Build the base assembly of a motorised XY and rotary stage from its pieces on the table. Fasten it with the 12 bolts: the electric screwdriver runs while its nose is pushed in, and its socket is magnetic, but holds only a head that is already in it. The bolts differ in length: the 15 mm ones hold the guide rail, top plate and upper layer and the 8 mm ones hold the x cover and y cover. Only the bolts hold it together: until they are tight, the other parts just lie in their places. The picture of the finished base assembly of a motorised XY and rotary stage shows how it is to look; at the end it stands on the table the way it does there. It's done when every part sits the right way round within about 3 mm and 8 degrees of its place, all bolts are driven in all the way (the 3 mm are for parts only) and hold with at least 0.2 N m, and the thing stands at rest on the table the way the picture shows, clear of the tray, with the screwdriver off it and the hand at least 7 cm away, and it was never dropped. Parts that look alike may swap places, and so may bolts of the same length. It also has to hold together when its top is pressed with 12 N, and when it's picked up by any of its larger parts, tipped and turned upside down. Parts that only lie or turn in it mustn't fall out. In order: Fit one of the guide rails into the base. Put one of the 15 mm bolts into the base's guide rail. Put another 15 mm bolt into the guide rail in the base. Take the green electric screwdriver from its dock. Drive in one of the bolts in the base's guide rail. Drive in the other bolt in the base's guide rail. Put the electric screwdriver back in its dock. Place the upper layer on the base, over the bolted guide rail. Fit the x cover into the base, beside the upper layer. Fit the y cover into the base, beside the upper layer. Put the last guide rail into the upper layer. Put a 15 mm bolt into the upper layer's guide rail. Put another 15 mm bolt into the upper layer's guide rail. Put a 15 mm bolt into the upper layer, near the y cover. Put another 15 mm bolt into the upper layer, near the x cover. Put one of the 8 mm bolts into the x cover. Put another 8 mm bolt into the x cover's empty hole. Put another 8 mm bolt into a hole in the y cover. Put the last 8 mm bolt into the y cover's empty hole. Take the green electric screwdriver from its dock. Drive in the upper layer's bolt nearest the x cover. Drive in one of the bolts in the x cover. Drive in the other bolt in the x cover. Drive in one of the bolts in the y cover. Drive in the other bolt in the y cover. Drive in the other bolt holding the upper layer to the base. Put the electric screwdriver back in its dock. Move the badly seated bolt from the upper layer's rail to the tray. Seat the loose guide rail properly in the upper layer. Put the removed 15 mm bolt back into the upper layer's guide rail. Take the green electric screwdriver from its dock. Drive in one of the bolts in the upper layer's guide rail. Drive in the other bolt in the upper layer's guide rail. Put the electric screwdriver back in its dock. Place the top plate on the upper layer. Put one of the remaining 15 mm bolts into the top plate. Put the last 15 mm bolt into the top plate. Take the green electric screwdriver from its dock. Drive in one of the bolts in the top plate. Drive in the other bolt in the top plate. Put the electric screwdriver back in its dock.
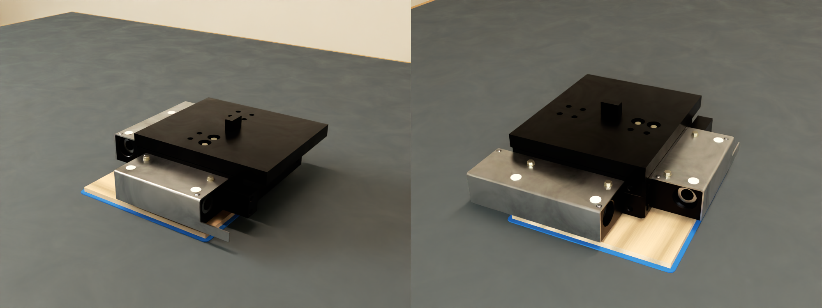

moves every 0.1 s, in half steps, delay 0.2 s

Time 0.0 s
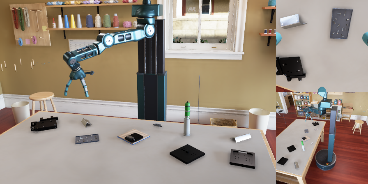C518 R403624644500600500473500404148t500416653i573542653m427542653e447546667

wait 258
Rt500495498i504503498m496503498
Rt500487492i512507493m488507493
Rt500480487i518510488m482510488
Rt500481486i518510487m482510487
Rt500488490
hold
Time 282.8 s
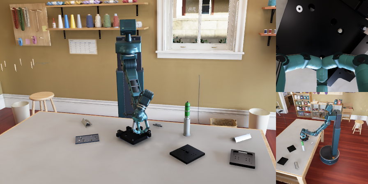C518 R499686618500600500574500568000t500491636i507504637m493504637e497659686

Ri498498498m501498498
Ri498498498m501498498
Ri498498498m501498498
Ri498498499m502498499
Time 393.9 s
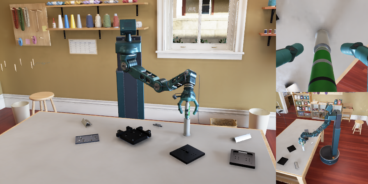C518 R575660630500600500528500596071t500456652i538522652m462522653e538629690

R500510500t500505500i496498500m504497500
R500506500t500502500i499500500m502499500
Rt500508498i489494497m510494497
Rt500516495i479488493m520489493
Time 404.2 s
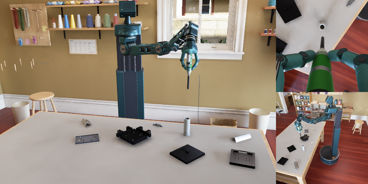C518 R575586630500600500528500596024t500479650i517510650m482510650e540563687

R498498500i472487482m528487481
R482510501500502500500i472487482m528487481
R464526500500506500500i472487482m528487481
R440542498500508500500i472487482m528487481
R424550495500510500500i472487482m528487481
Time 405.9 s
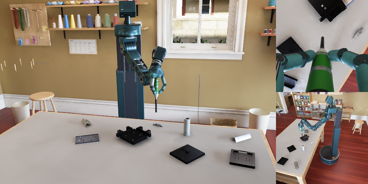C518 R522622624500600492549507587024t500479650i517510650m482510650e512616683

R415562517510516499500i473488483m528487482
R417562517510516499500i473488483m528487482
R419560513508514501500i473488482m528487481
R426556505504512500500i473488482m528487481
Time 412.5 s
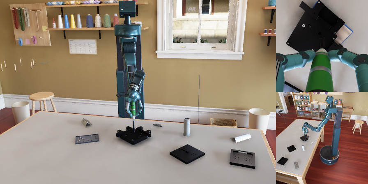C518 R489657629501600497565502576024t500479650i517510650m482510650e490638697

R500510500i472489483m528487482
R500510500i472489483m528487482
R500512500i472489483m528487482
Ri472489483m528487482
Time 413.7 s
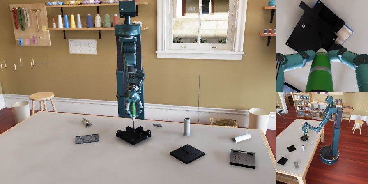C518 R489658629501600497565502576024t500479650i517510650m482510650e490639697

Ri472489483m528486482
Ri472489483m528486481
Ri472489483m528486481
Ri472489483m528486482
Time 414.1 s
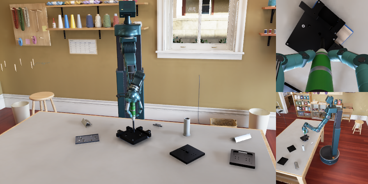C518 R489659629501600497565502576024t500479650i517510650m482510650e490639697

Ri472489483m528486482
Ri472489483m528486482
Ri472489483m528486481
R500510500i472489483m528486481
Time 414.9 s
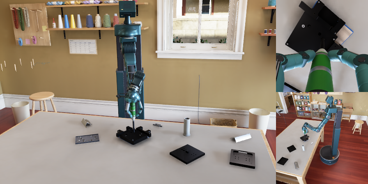C518 R489659629501600497565502576024t500479650i517510650m482510650e490639697

Ri472489483m528486481
R500510500i472489483m528486482
R500512500i472489483m528486482
Ri472489483m528486481
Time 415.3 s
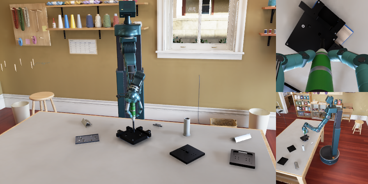C518 R489659629501600497565502576024t500479650i517510650m482510650e490639697

Ri472489483m528486481
Ri472489483m528486481
Ri472489483m528486481
R500512500i472489483m528486481
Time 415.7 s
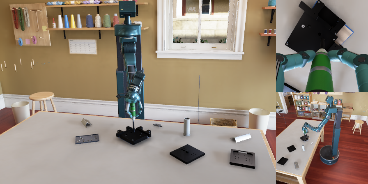C518 R489659629501600497565502576024t500479650i517510650m482510650e490639697

Ri472489483m528486481
R500512502i472489483m528486481
Ri472489483m528486482
R500514500i472489483m528486482
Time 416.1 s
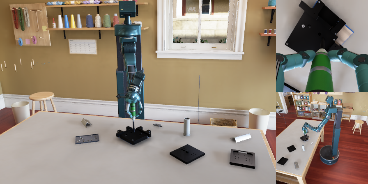C518 R489659629501600497565502576024t500478650i517510650m482510650e490639698

Ri472489483m528486481
Ri472489483m528486481
Ri472489483m528486481
R500512500i472489483m528486482
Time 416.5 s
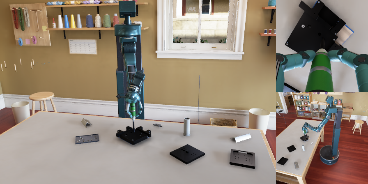C518 R489659629501600497565502576024t500478650i517510650m482510650e490639698

Ri472489483m528486482
Ri472489483m528486482
Ri472489483m528486481
Ri472489483m528486481
Rt500520490i472489484m528486482
Ri472489484m528486482
Ri472489483m528486482
Ri472489483m528486482
Ri472489483m528486481
Ri472489484m528486482
Ri472489484m528486482
Ri472489484m528486482
Ri472489483m528486481
Ri472490483m528486481
Ri472490484m528486482
Ri472490484m528486482
Ri472490484m528486482
Ri472490484m528486482
Ri472490484m528486482
Ri472490484m528486482
Ri472490484m528486482
Ri472490484m528486482
Ri472490484m528486482
Ri472490484m528486482
Ri472490484m528486482
Ri472490484m528486482
Ri472490484m528486482
Ri472490484m528486482
Ri473490484m528486482
Ri473490484m528486482
Ri472490484m528486482
Ri472490484m528486482
Ri473490484m528486482
Ri473490484m528486482
Ri473490484m528486482
Ri473490484m528486482
Ri473490484m528486482
Ri473490484m528486482
Ri473490484m528486482
Ri473490484m528486482
Ri473490484m528486482
Ri473490484m528486482
Ri473490484m528486482
Ri473490484m528486482
Ri473490484m528486482
Ri473490484m528486482
Ri473490484m528486482
Ri473490484m528486482
Ri473490484m528486482
Ri473490484m528486482
Ri473490484m528486482
Ri473490484m528486482
Ri473490484m528486482
Ri473490484m528486482
R500504500i473490484m528486482
R500488500i473490484m528486482
R500468498i473490484m528486482
R502452498500498500500i473490484m528486482
R508444493498490500500i473490484m528486481
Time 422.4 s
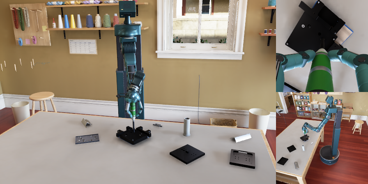C518 R489658629501600497565502576024t500478650i517510650m482510650e490639697

R517458483500478500500i473490484m528486481
R526472472500468500500i473490484m528486481
R530484466500464500500i473490484m528486481
R530492466500464500500i473490484m528486481
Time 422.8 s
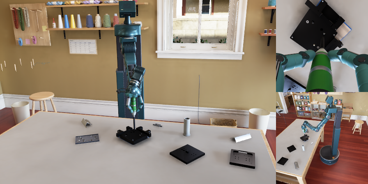C518 R490649627501600497559502581024t500478650i517510650m482510650e491635692

R526496470500466502500i473490484m528486481
R522500475500472500500i473490484m528486481
R515510483500480500500i473490484m528486481
R509514491500488500500i473490484m528485481
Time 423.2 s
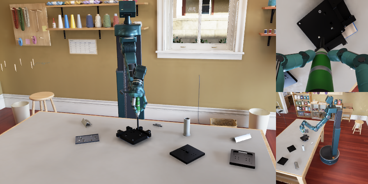C518 R496648620501600498537502593024t500478650i517510650m482510650e492631689

Ri473490484m528485481
R500502500i473490484m528485481
Ri473490484m528485481
Ri473490484m528485481
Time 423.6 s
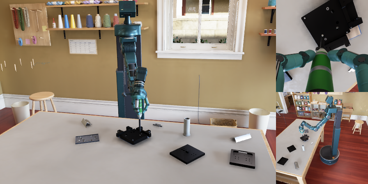C518 R499650618501600499527501596024t500478650i517510650m482510650e493630688

Ri473490484m528485481
Ri473490484m528485481
Ri473490484m528485481
Ri473490484m528485481
Ri473490484m528485481
Ri473490484m528485481
Ri473490484m528485481
Ri473490484m528485481
Ri473490484m528485481
Ri473490484m528485481
Ri473490484m528485481
Ri473490484m528485481
Ri473490484m528485481
Ri473490484m528485481
Ri473490484m528485481
Ri473490484m528485481
Ri473490484m528485481
R500504500i473490484m528485481
R500514500i473490484m528485481
R500522500i473490484m528485481
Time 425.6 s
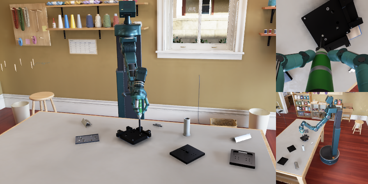C518 R499650618501600498528502596024t500478650i517510650m482510650e492631688

R500524502498500498500i473490484m528485481
R500516502i473490484m528485481
R498508502i473490484m528485481
Ri473490484m528485481
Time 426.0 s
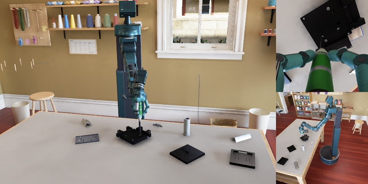C518 R499654617501600498528502596024t500478650i517510650m482510650e492632690

R500498500i473490484m528485481
Ri473490484m528485481
Ri473490484m528485481
Ri473490484m528485481
Ri473490484m528485481
Ri473490484m528485481
Ri473490484m528485481
Ri473490484m528485481
Ri473490484m528485481
Ri473490484m528485481
Ri473490484
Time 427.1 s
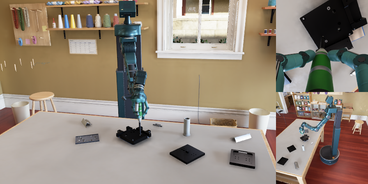C518 R499655618502600497528502596024t500478650i517510650m482510650e492633691

Ri473490484
Ri473490484
Ri473490484
R498498502i473490484
Ri473490484
Ri473490484
Ri473490484
Ri473491484
Ri473491484
Ri473491484
R502496502i473491484
Ri473491484m528485480
Ri473491484m528485480
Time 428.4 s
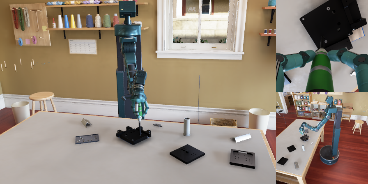C518 R498655618502600497528502596024t500478650i517510650m482510650e492633691

Ri473491484
Ri473491484
Ri473491484
Ri473491484
R500502500i473491484
R500508500i473491484
R500512500i473491484
R500512500i473491484
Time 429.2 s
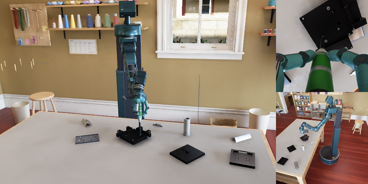C518 R499656618502600497528502596024t500478650i517510650m482510650e492633691

R500516502i473491485m528485481
R500520502i473491485m528485481
R500520500i473491485m528485481
R500516500i473491485m528485481
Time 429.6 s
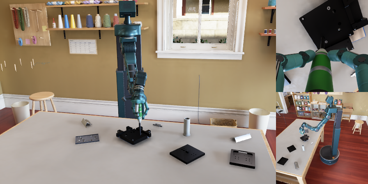C518 R499657618502600497528503596024t500478650i517510650m482510650e492634692

R500514500i473491485m528485481
R500516502i473491485m528485481
Ri473491485m528485481
R500516502i473491485m528485481
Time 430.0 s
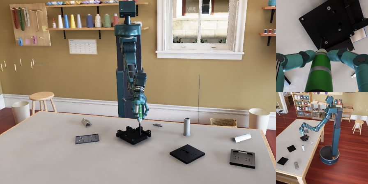C518 R499658618502600497528503596024t500478650i517510650m482510650e492634692

R500518500i473491485m528485481
Ri473491485m528485481
Rt499520489i473491485m528485481
Rt499520489i473491485m528485481
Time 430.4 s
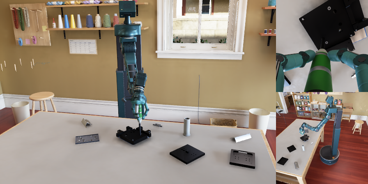C518 R499658618502600496528503596024t500478650i517510650m483510649e491634692

R500518502t499520489i473491485m528485481
Rt499520490i473491485m528485481
R500518504t499520490i473491485m528485481
Ri473491485m528485481
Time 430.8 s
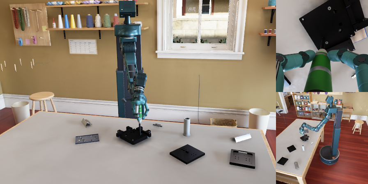C518 R499658618502600496528503596024t500478650i517510650m483510649e491634692

R500518502i473491485m528485481
R500520502i474491485m528485481
Ri474491485m528485481
Ri474491485m528485481
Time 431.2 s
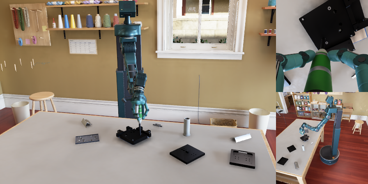C518 R499659618502600496528503596024t500478650i517510650m483510649e491635692

Rt499520490i474491486m528485482
Rt499520490i474491486m528485482
R500520502i474491485
Ri474491485m528485481
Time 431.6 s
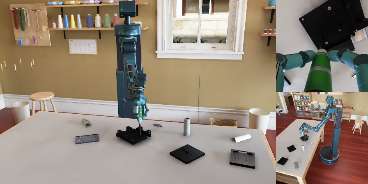C518 R499659618502600496528503596024t500478650i517510650m483510649e491635693

R500520502i474491486m528485482
Ri474491486m528485482
R500520502i474491486
Ri474491486
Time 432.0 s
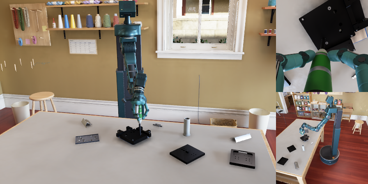C518 R499659618502600496528503596024t500478650i517510650m483510649e491635693

Ri474491486
Ri474491486
Ri474491486
Ri474491486
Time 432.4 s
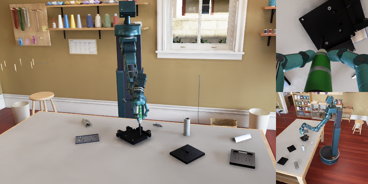C518 R499659618502600496528503596024t500478650i517510650m483510649e491635693

Ri474491486
Rt499520489i474491485
Rt499520489i474491485
Ri474491486
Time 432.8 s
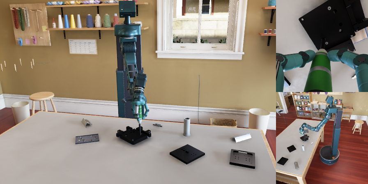C518 R499659618502600496528503596024t500478650i517510650m483510649e491635693

R500518502i474491486
Rt499520490i474491486
Rt499520490i474491486
R500518502i474491486
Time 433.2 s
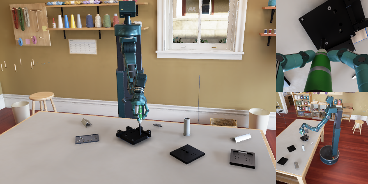C518 R499659618502600496528503596024t500478650i517510650m483510649e491635693

Ri474491486
Rt499520489i474491486m526485483
R500520502t499520489i474491486m528484481
Rt499520489i474491486
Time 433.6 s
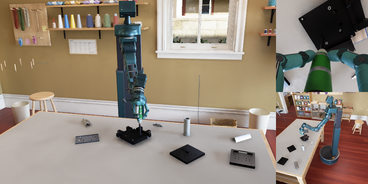C518 R499660618502600496527503596024t500478650i517510650m483510649e491635693

Rt499520490i474491486
Rt499520490i474491486
Rt499520490i474491486
Rt499520490i474491486
Rt499520490i474491486
Rt499520490i474491486
Rt499520490i474491486
Rt499520490i474491486
Rt499520490i474491486m527484482
R500518500t499520490i474491486
Rt499520489i474491486
Rt499520489i474491486m528484481
Rt499520489i474491486
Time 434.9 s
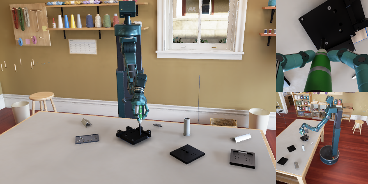C518 R499660618502600496528503596024t500478650i517510650m483510649e491635693

Ri474491486
Ri474491486
Ri474491486
Ri474491486
Ri474491486
Rt499520490i474491487m527484482
Ri474491486
Ri474491486
Rt499520489i474491486m528484481
Rt499521489i474491486
Ri474491486
Rt499520490i474491487m527484482
Rt499520490i474491487
Rt499520489i474491486
Rt499521489i474491486m528484481
Rt499521489i474491486
Rt499520489i474491486m527484481
Rt499520489i474491486
Rt499520489i474491486
Rt499521490i474491487m527484482
Rt499521490i475491487
Rt499521490i474491487
Rt499521489i475491486
Rt499521489i475491486
Rt499521489i475491486
Rt499521489i475491486
Rt499521489i475491486
R500504502t499521489i475491486
R500484504t499521489i475491486
R500468502t499521489i475491486m527484481
R500458500t499521489i474491486m528483480
R500454502t499521489i474491486
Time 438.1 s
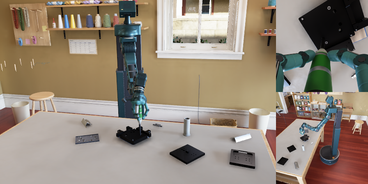C518 R499658618502600497528502596024t500478650i517510650m483510650e492635692

R500460502t499521489i474491485
R500474500t499521489i474491485
Rt499521489i474491485
Rt499521489i474491485m528483480
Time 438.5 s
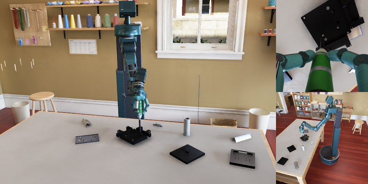C518 R499650618502600497528502596024t500478650i517510650m483510650e492632689

Rt499521489i474491485m528483480
Rt499521489i474491485m528483480
Rt499521489i474491485m528483480
Rt499521489i474491485m528483480
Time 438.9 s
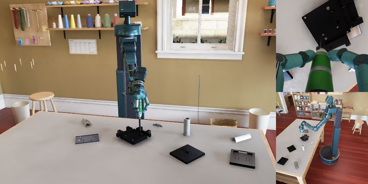C518 R499649618502600497528502596024t500478650i517510650m483510650e492631688

Rt499521489i474491485m528483480
Rt499521489i474491485m528483480
Rt499521489i474491485m528483480
Rt499521489i474491485m528483480
Rt499521489i474491485m528483480
Rt499521489i474491485m528483480
Rt499521489i474491485m528483480
Rt499521489i474491485m528483480
Rt499521489i474491485m528483480
Rt499521489i474491485m528483480
Rt499521489i474491485m528483480
Rt499521489i474491485m528483480
Rt499521489i474491485m528483480
Rt499521489i474491485m528483480
Rt499521489i474491485m528483480
Rt499521489i474491485m528483480
Rt499521489i474491485m528483480
Rt499521489i474491485m528483480
Rt499521489i474491485m528483480
Rt499521489i474491485m528483480
Rt499521489i474491485m528483480
Rt499521489i474491485m528483480
Rt499521489i474491485m528483480
Rt499521489i474491485m528483480
Rt499521489i474491485m528483480
Rt499521489i474491485m528483480
Rt499521489i474491485m528483480
Rt499521489i474491485m528483480
Rt499521489i474491485m528483480
Rt499521489i474491485m528483480
Rt499521489i474491485m528483480
Rt499521489i474491485m528483480
Rt499521489i474491485m528483480
Rt499521489i474491485m528483480
Rt499521489i474491485m528483480
Rt499521489i474491485m528483480
Rt499521489i474491485m528483480
Rt499521489i474491485m528483480
Rt499521489i474491485m528483480
Rt499521489i474491485m528483480
Rt499521489i474491485m528483480
Rt499521489i474491485m528483480
Rt499521489i474491485m528483480
Rt499521489i474491485m528483480
Rt499520489i474491485m528483480
Rt499520489i474491485m528483480
Rt499521489i474491485m528483480
Rt499521489i474491485m527483480
Rt499521489i474491485m528483480
Rt499520489i474491485m528483480
Rt499520489i474491485m528483480
Rt499520489i474491485m528483480
Rt499521489i474491485m527483480
Rt499521489i474491485m527483480
Rt499520489i474491485m528482480
Rt499520489i474491485m528482480
Rt499520489i474491485m527482480
Rt499521489i475491485m527482480
Rt499521489i475491485m527482480
Rt499520489i474491485m527482480
Rt499520489i475491485m527482480
Rt499520489i475491485m527482480
Rt499520489i475491485m527482480
Rt499520489i475491485m527482480
Rt499520489i475491485m527482480
Rt499520489i475491485m527482480
Rt499520490i475491486m527482480
Rt499520490i475491486m527482480
Rt499520489i475491485m527482480
Rt499520489i475491485m527482480
Rt499520489i475491485m527482480
Rt499520490i475491486m527482480
Rt499520490i475491486m527482480
R502496502t499520489i475491485m527482480
R518490503t499520489i475491485m527482480
R540482505t499520489i475491485m527482480
R566472508t499520490i475491486m527482480
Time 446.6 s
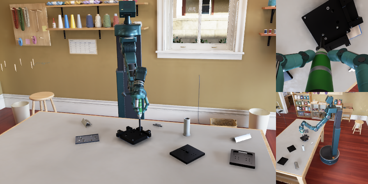C518 R499649618502600497528502596024t500478650i517510650m483510650e492631688

R585466513t499520490i475491486m527482480
R597462516t499520490i475491486m527482480
R601462518t499521489i475491485m527482480
R601462518t499521489i475491485m527482480
